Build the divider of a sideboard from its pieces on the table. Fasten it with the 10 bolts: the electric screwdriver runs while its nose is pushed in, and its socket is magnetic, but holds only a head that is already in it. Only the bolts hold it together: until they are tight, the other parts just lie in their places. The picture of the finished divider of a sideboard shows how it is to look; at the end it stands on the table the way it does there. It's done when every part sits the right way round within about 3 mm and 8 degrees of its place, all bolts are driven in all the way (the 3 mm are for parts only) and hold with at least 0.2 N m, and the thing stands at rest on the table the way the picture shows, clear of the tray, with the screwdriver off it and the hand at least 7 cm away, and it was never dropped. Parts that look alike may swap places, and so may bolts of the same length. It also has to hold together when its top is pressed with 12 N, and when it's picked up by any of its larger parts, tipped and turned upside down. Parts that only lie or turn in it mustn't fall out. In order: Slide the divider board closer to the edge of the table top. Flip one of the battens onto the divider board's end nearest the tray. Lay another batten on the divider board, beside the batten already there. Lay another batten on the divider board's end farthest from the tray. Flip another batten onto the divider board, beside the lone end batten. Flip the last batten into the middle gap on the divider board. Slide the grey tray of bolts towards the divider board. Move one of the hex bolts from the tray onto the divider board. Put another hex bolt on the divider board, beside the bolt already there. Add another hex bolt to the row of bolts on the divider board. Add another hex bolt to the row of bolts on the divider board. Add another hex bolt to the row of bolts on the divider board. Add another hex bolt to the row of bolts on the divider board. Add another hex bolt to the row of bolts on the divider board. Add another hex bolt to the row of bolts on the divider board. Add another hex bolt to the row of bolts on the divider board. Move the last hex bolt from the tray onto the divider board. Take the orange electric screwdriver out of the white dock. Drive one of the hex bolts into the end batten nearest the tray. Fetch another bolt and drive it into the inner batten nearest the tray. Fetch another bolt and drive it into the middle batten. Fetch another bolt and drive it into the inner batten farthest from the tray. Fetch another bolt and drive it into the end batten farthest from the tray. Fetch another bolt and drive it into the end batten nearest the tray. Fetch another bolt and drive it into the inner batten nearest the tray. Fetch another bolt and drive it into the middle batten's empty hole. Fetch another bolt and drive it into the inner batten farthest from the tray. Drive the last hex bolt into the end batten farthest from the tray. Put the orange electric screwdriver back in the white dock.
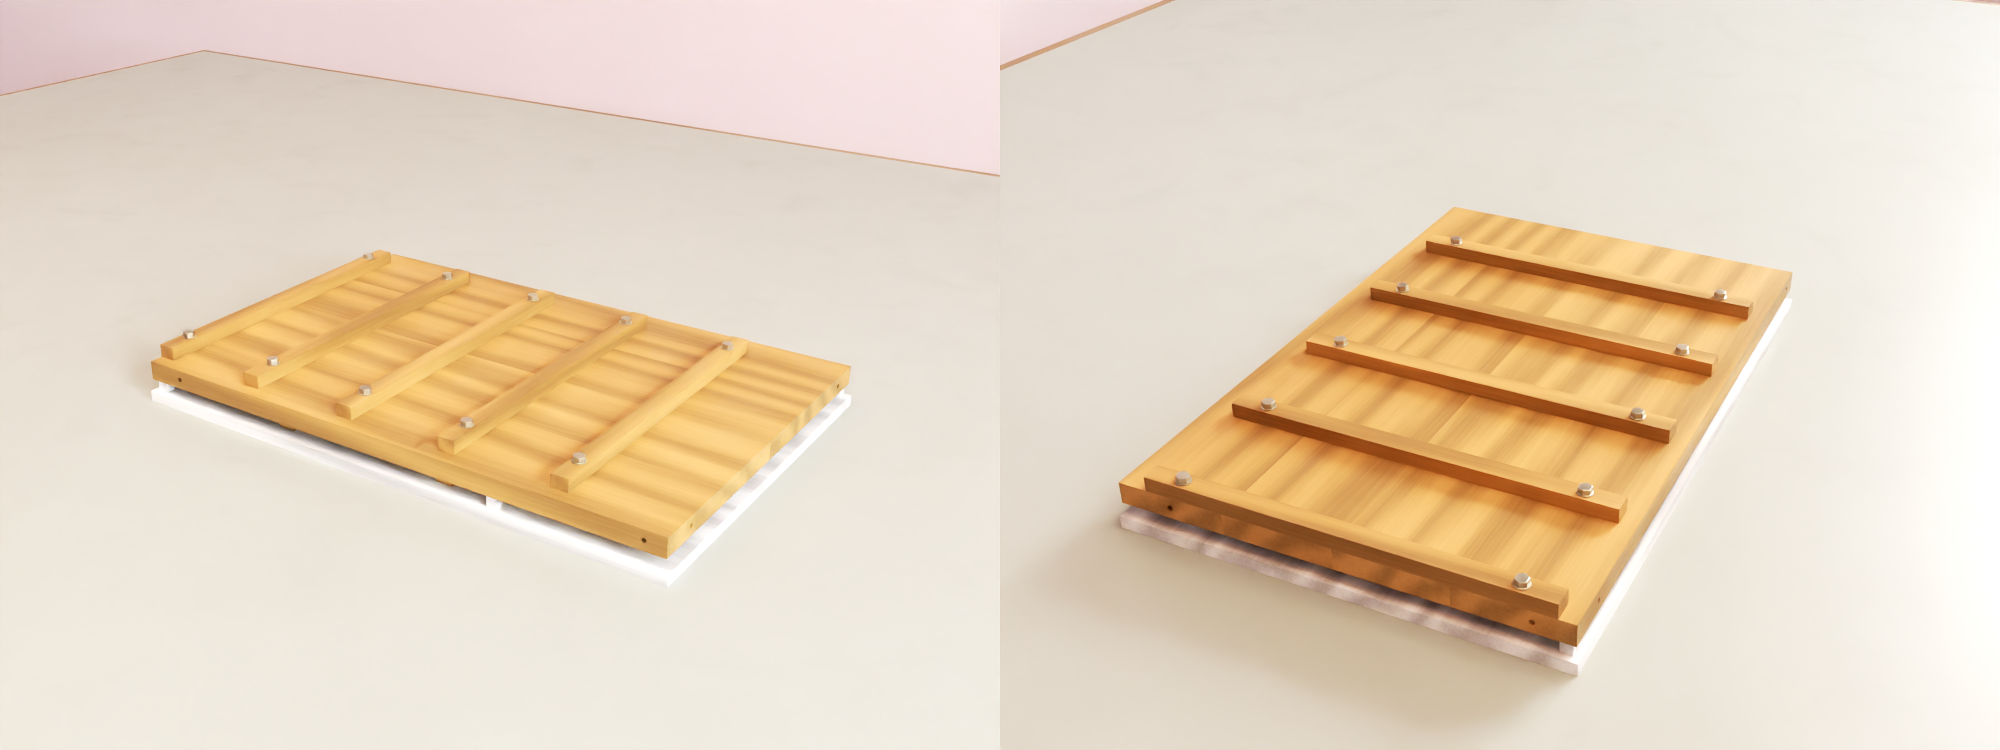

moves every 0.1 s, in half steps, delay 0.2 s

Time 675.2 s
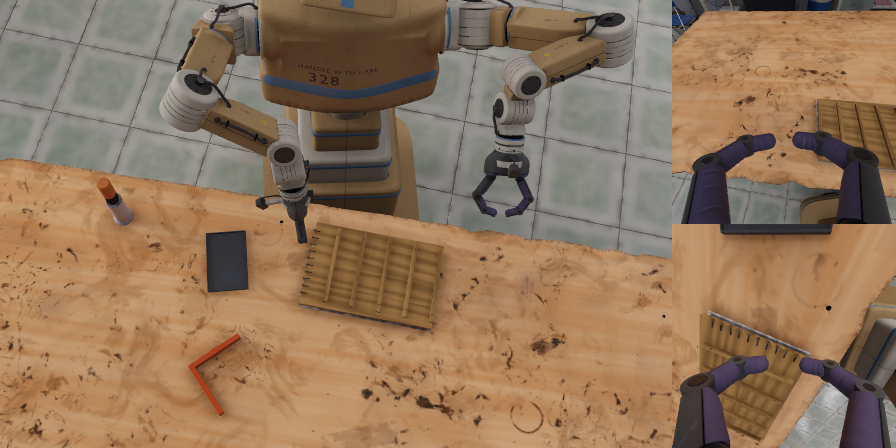C568 R491915412510597480486522597033t500475630i500524631e440817441 L598879403497567426400501505016t500517630i500484630e647821479

R470470493486472516500t500495500i500505500
R470468493487470518500t500495502i500505502
R470468493487470518500t500496504i500507507
R470470493486472516500t500496505i500505506e493474521 L498496505
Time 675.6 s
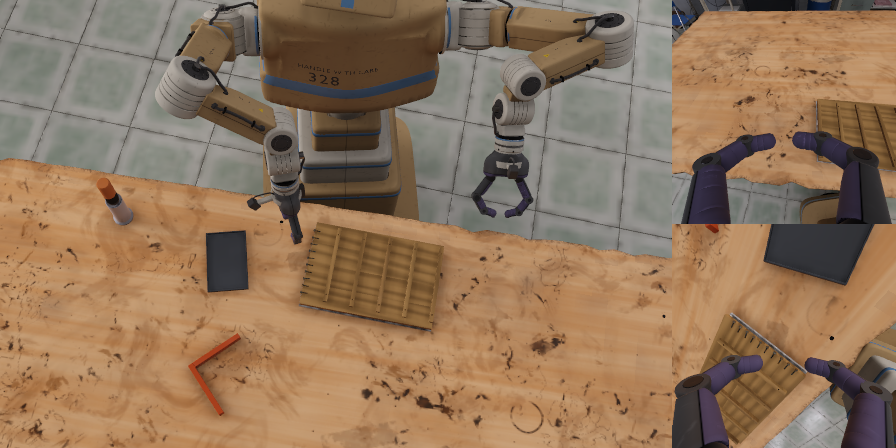C568 R484909409504595470463529588045t500469631i500530631e438812445 L598879403497567426400501505016t500517630i500484630e647821478

R467470492486472516500t500497505i500506507
R464470491486472516500t500495506 L499496503
R465472493486470516500t500496505i500504506
R468472494486472516500t500495505e475494513
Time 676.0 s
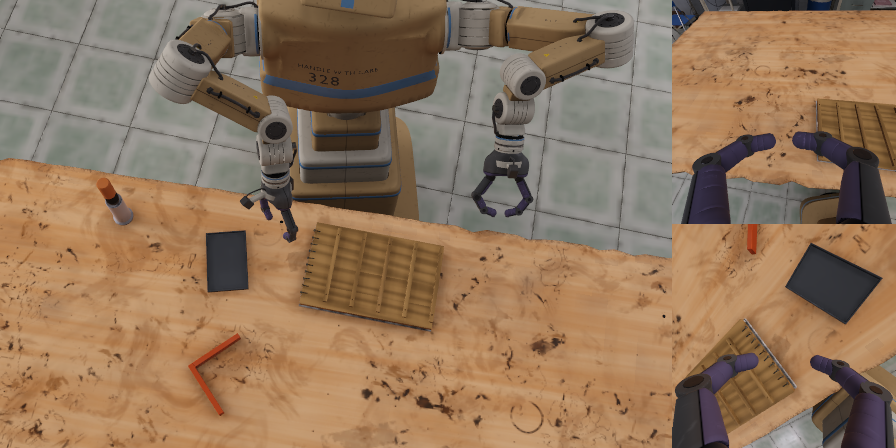C568 R478902407500592461441531574057t500464636i500537638e436806450 L598879403497567426400501505016t500517630i500484630e647821479

R468472494484472517500t500497504i500503505e471502508
R468472494484472517500t500498504
R467470492487470518500
R466470490487472518500t500499501e457508513
